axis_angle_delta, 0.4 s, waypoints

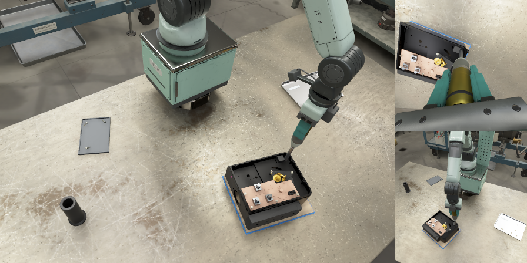R 455 65 217, 0 1 -100, -26 97 1, 33. Camera 662 -489 829, -46 40 -80, 57 82 8

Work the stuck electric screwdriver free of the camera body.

position: -0.1 0.1 -0.3; rotation: -0.91 -0.39 0.17 0.8; gripper: 2.3
